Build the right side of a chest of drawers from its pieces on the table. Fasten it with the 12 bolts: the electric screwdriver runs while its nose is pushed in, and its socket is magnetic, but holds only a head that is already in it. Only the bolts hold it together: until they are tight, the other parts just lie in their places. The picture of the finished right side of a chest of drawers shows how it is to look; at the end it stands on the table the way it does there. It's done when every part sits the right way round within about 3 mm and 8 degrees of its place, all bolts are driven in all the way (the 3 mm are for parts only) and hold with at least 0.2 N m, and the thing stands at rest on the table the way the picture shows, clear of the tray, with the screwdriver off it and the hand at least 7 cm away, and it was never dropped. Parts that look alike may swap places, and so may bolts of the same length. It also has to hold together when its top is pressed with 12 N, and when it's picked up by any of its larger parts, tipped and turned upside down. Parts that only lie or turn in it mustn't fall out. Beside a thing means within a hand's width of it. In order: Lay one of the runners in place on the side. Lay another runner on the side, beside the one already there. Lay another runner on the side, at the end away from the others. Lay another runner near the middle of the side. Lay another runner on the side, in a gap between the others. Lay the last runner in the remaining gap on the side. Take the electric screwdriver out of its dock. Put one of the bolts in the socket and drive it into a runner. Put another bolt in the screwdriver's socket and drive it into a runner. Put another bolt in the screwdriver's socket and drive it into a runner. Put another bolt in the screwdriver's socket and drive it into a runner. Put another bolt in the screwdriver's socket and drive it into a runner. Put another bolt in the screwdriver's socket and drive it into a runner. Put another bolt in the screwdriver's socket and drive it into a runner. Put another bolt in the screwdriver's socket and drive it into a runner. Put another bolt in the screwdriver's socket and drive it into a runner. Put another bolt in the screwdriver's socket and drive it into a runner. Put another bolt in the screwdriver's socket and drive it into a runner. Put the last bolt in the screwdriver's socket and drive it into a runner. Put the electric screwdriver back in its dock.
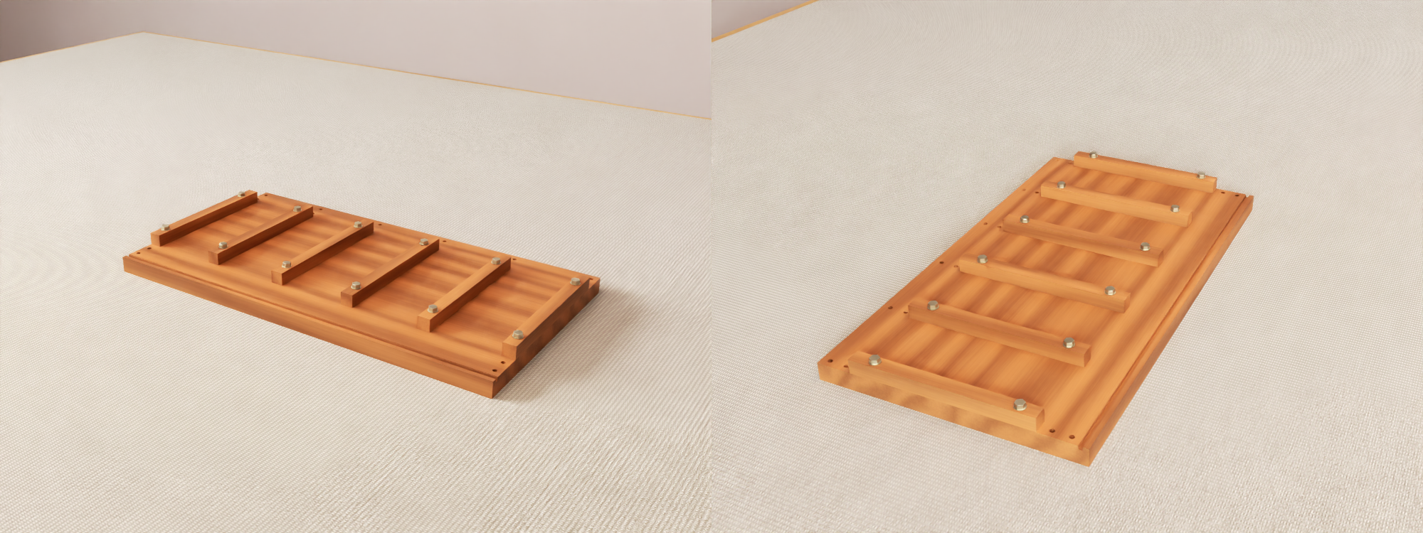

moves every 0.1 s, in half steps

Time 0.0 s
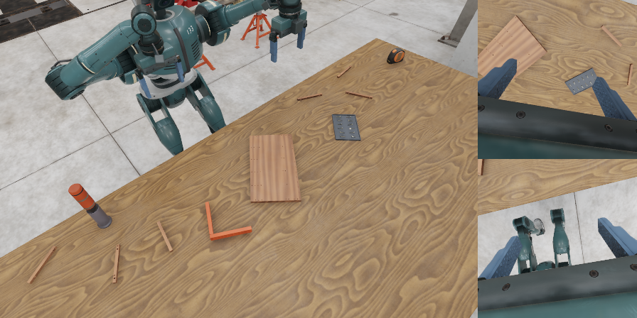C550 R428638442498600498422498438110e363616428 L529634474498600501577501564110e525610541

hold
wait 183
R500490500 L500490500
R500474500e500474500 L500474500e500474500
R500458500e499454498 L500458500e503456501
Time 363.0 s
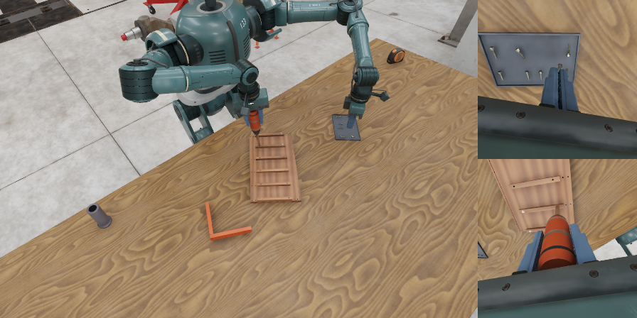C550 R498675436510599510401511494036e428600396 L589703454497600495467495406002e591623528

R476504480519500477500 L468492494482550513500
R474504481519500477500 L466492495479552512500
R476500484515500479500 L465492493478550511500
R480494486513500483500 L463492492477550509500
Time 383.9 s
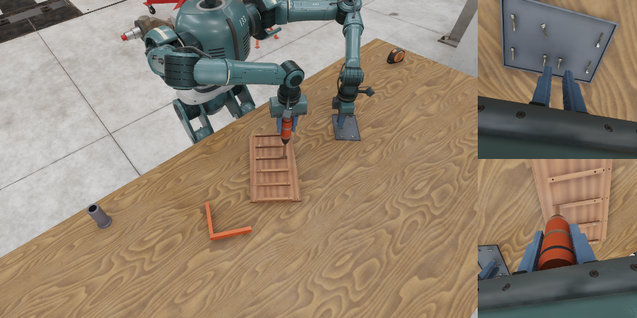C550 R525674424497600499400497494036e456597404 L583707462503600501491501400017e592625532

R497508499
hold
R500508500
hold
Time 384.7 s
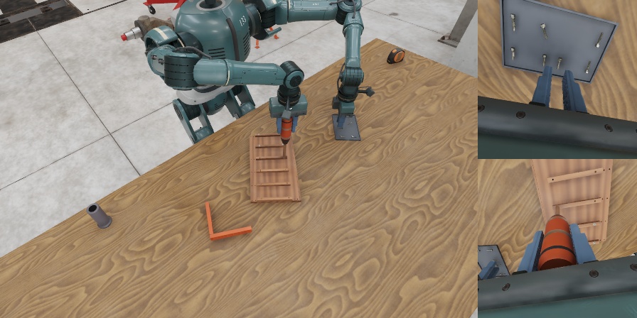C550 R525674424498600499400498494036e456597404 L583707462503600501491501400017e592625532

R500508500
hold
R500510500
hold
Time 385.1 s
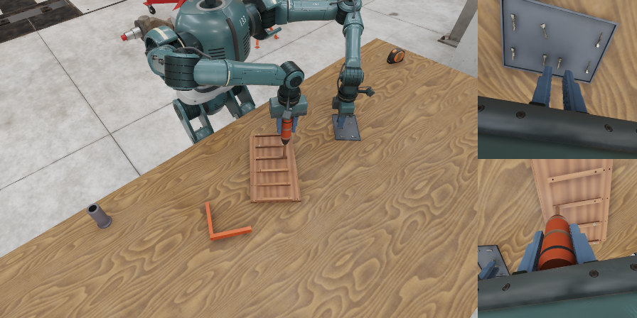C550 R525675424497600499400497494036e456597404 L583707462503600501491501400017e592625532

hold
hold
hold
L502502499500500500493
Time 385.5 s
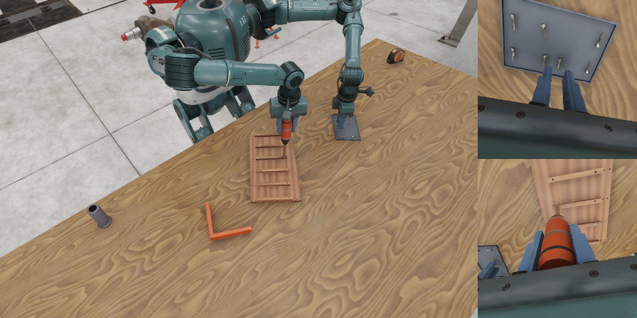C550 R525675424497600499400497494036e456597404 L583707462503600501491501400016e592625532

R500508500 L502508499
L499514498500498500500
L497518499
L500520500500498500500
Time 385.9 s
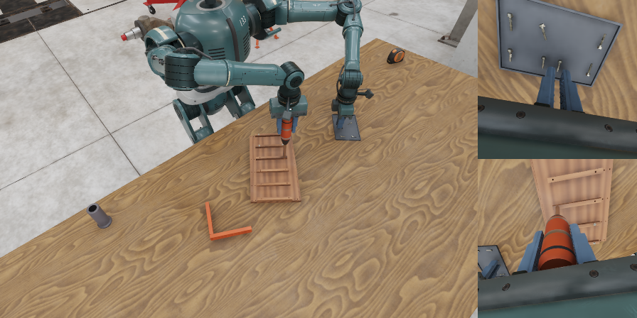C550 R525675424497600500400497494036e456597404 L583709462503600501492502400009e591626532

R498510501 L502520499
L501516497
L499512498
R499508498 L500508500
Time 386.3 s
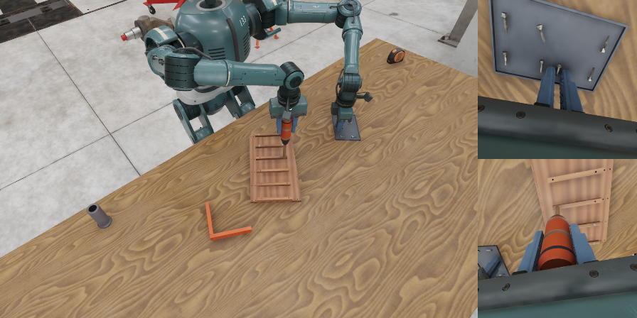C550 R525675424498600499400498494036e456597404 L583713462503600501493501400009e591627531

L503504501
L503502501
R498508501
L500502500500500500491
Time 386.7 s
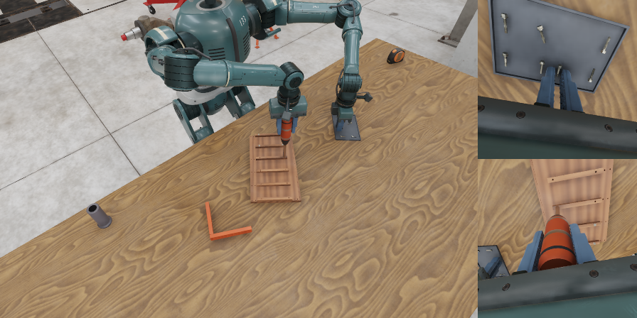C550 R525675424498600500400498494036e456597403 L583713462502600501493501400009e591628531

hold
hold
hold
hold
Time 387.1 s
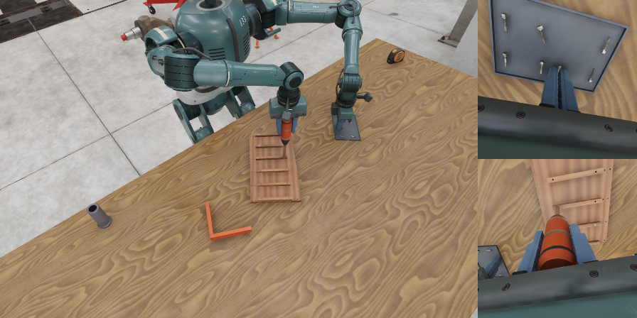C550 R525675424498600499400498494036e456597403 L583713462502600501493501400002e591628531

hold
hold
hold
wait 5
R500506500 L503498501
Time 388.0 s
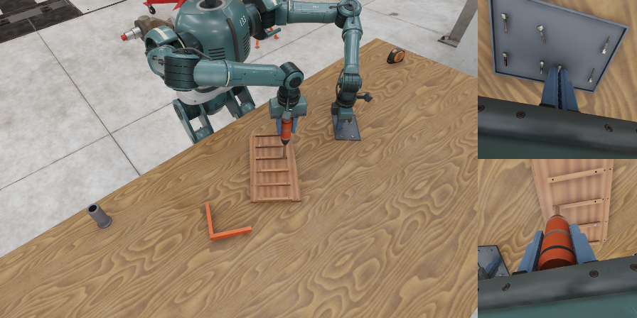C550 R525675424498600500400498494036e456597403 L583713462503600501493501400002e591628531

R500502500 L503488501
R499500498502500499500 L500474500498502501500
R495498496502500496500 L496460498498504501500
R489498490506500491500 L492458495496514505500
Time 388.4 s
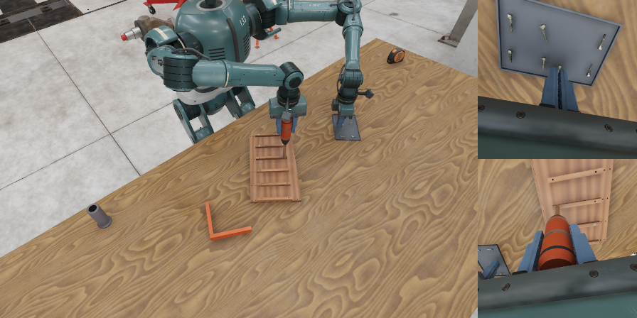C550 R525675424498600500400498494036e455597403 L583709462502600500492501400002e592626533

R482498485512500486500 L489462493494526509500
R477500481516500481500 L483474492490536511500
R473502479517500478500 L476484487486546511500
R471504480517500478500 L474492488481552511500
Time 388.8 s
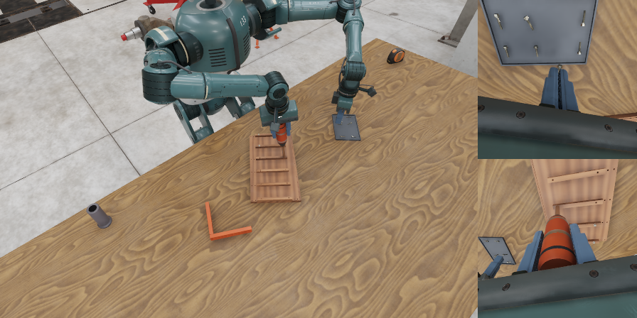C550 R521675421511599511401511494036e440602396 L580702460495600495471493405002e592625536

R471506480517500478500e422528480 L474494488479554512500
R475504482516500481500 L474492488478552511500
R480500486514500484500 L476492487477552509500
R487486489510500489500 L476494487476552507500
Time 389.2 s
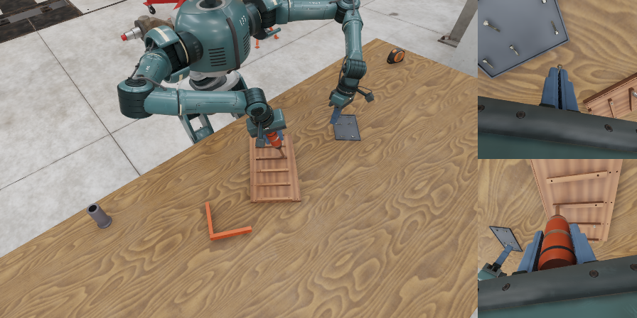C550 R515676416528593524404529497036e425608393 L574700457481597483434475429002e592627539

R490470492505500492500 L474492488474550507500
R502454499 L472492489471550506500
R515438510502500499500 L474492488470550504500
R532428522502500499500e524466509 L476492487469548503500e499508510
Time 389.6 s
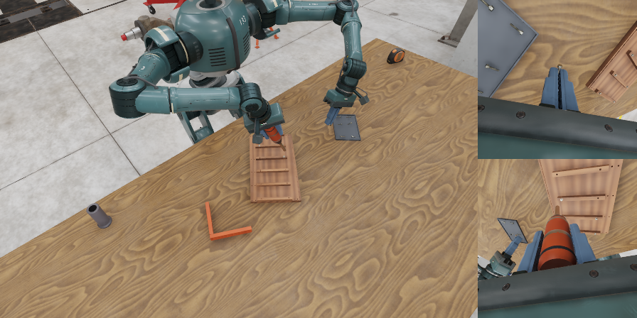C550 R515667416531591526405532498036e423606393 L568698454469591472415460465002e592630542

R543428537502500496500 L474494488468548501500
R551430546502500496500 L474492488465546500500
R556434546504500495500 L475490490464544498500
R555448541e549472515 L475490490463544497500
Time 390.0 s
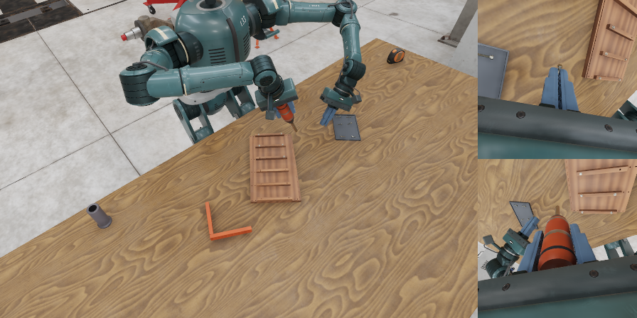C550 R526652425533590528406534498036e432599396 L562696451458583463410457507002e591633544

R548470536502502496500 L474490488461544498500
R537494529 L474490488460542496500
R523512519501500497500 L474490488459540494500
R513518513 L474490488459538494500
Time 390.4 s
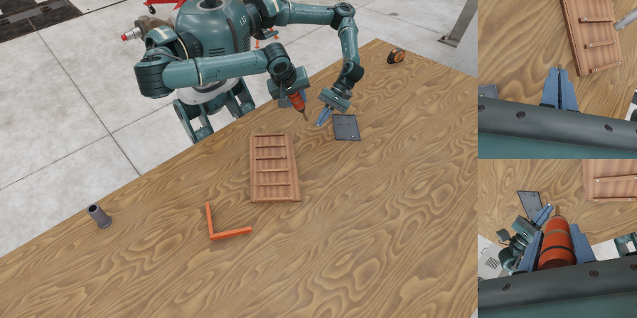C550 R534650432534589529407536499036e441597398 L557694449447572455417468546002e591637546

R507516508 L476488487456538494500
R503510505 L478488490458534493500
L481490493463528492500
L485492495471522494500
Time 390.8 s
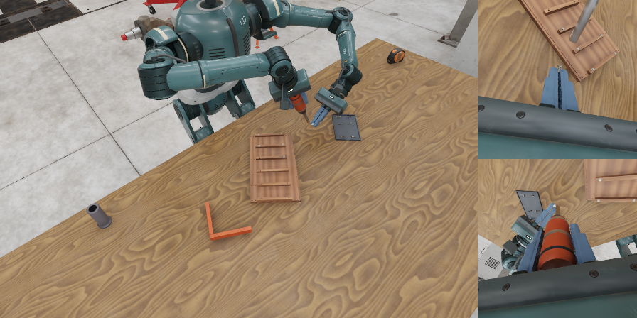C550 R535653433535589529407536499036e442598398 L552692446439561449431490572002e590642547

L491496496479514496500
L495498499490506499500
L497498499496502500500
hold
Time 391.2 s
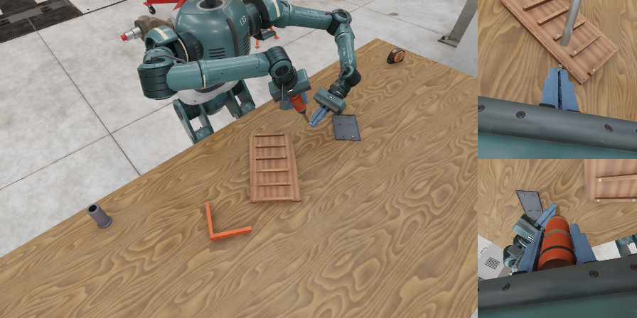C550 R535653433535589529407536499036e442598398 L550691446436556448436499577002e589644548

hold
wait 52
L497498499
L495494496
L491488494
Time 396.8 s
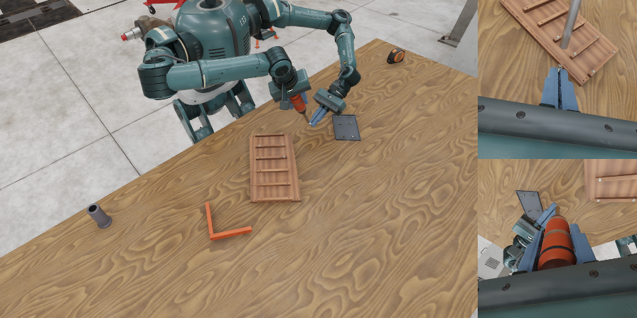C550 R535653433535589529407536499036e442598398 L550690445436556448436499577002e589644547

L489482490
L489482490
L491486494
L494488494
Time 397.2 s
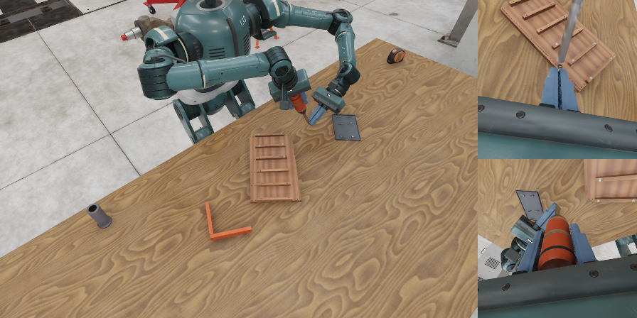C550 R535653433535589529407536499036e442598398 L548687443436556448436499577002e590643546

L495490496
L495494496
hold
L499496498
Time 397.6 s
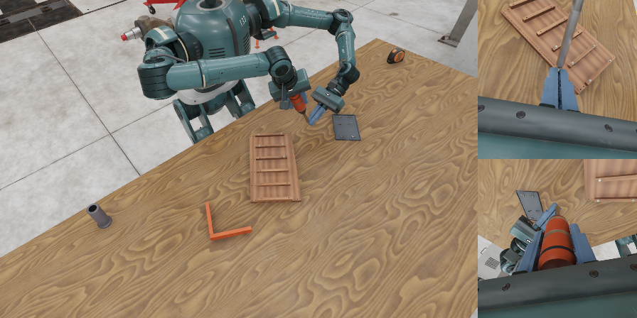C550 R535652433534589529407536499036e442598398 L547686443436556448436499577002e590642545

L500496500500500500500
hold
hold
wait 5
R500500500498494497500
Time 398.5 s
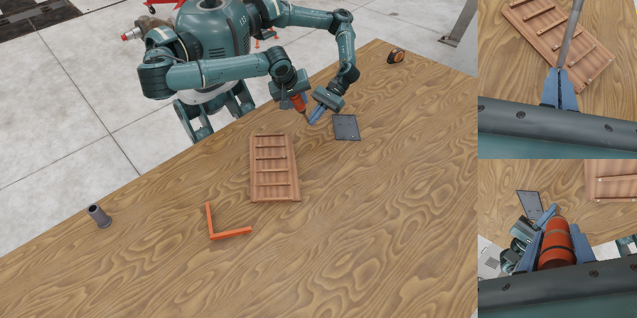C550 R535652433535589529407536499036e442598398 L547686443436557448436499577002e590642545

R502500499495486496500
R503498501489472490500
R503498501482458485500 L499498498
R500500500477444481500e501510497
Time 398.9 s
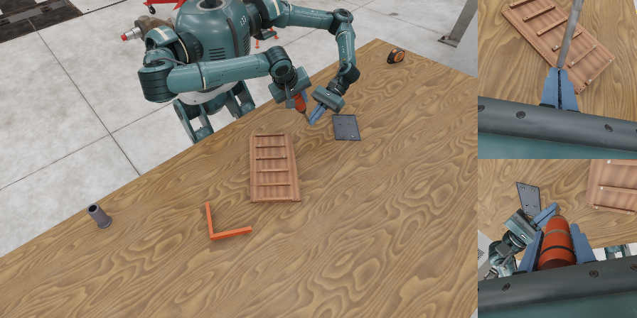C550 R535652433535589529412542478036e442600397 L547685442436557448436499577002e590642545

R500500500472434477500 Le502494496
R500500500471430475500
R500498500469430477500
R500500500473436479500 L497498499
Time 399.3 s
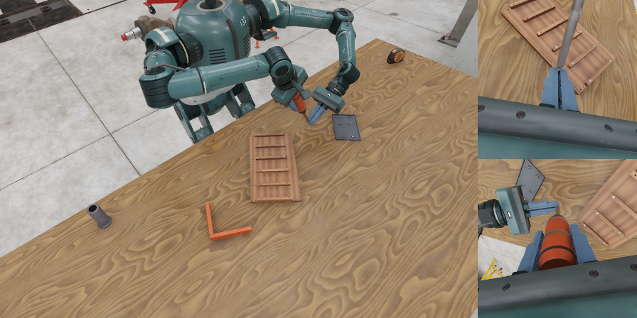C550 R535652432536589528444544430036e442604396 L547685442436557448436499577002e590641545

R500500500476442480500e502510496
R500500500482456485500
R501500502488472491500
R501500502492486495500
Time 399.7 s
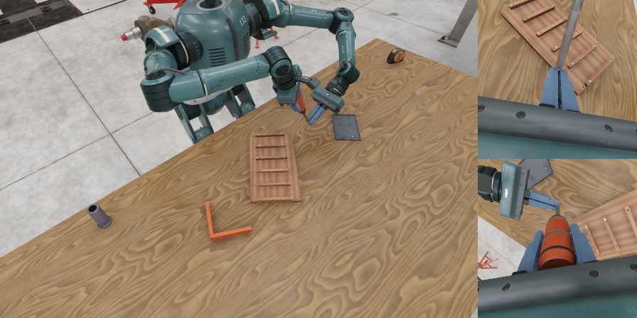C550 R535652432536589527475537410036e442606396 L547686442436557448436499577002e590641544

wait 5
R500500500
hold
L500500500
L501500502
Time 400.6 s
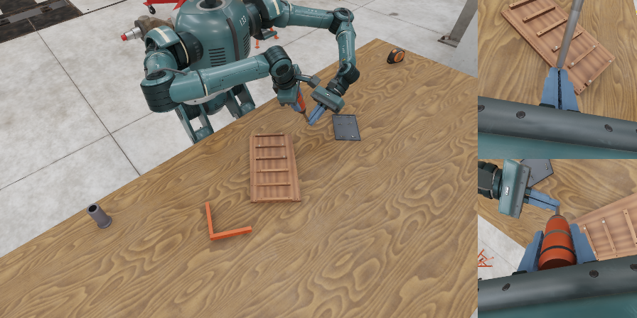C550 R535652432537589527478536409036e442606396 L547686442436557448436499577002e590641544

L504504502
L504506502
L506514506
L506518510
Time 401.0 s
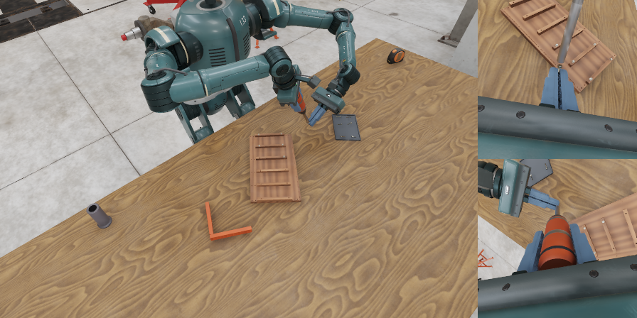C550 R535652432536589527478536409036e442606396 L548688443436556448436499577002e590642545

R500498500503502501500 L508520514
R500498500504506502500 L508518514
R499498498508516505500 L506516510
R500498500512528509500 L504512507
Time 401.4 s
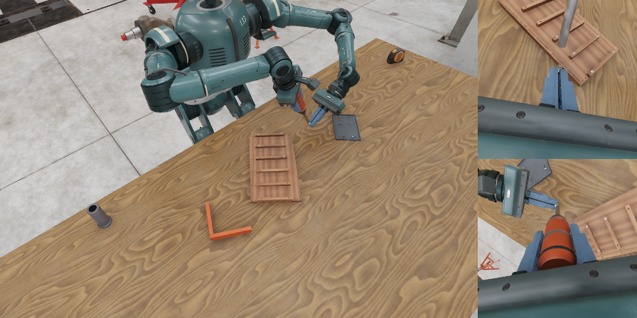C550 R535652432536589527469539413036e442606396 L549691446436556448436499577002e590643547

R500498500516538511500
R500498500518544515500
R500496500519546516500 L500500500
R503496501520548514500
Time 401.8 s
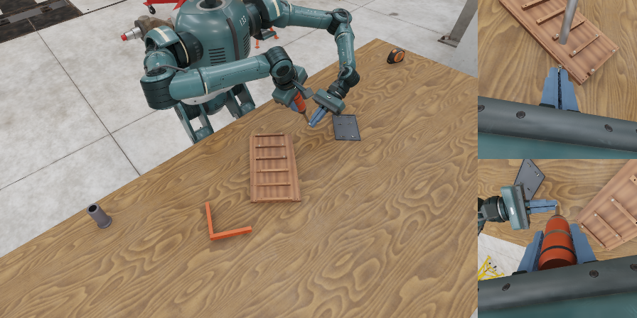C550 R535652432535589528439544435036e442604396 L550692446436556448436499577002e589643548

R502498499520548514500e499482505
R500498500521548515500
R498496501519546516500
R497498499518546515500
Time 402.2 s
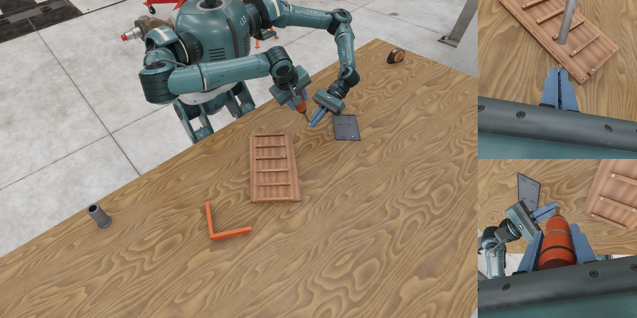C550 R535652432535589528416543468036e442601397 L550692446436556448436499577002e589643547

R497498499518544515500
R500496500517540513500
R500496500512530509500
R498498501508520505500
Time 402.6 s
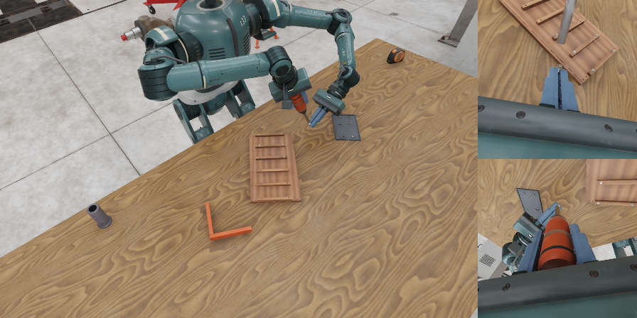C550 R535652432535589529407537496036e442599398 L550692446436556448436499577002e589643547

R498498501505510501500
R500498500503504501500
hold
hold
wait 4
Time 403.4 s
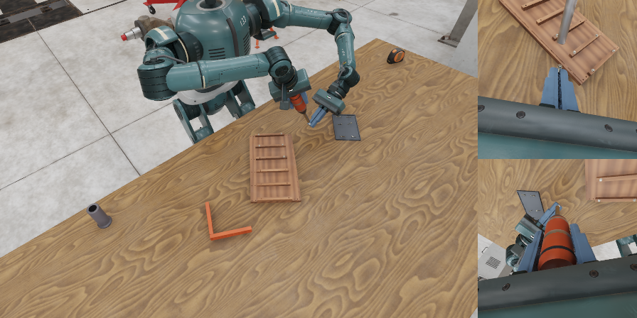C550 R535652432535589529407537500036e442599398 L550692446436556448436499577002e589643547

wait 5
L499498498
L497494495
L498486492
L497482490
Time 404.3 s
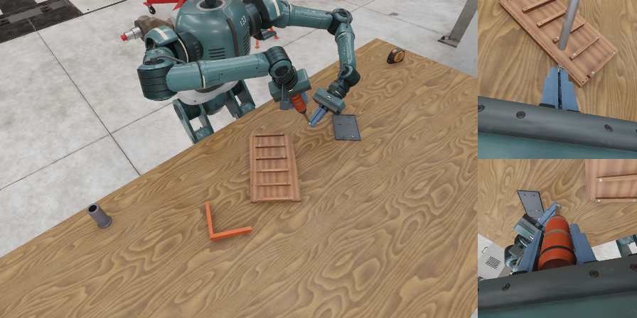C550 R535652432535589529407537500036e442599398 L549690444436556448436499577002e590643547

L495480489
L494482487
L494484490
L497486495
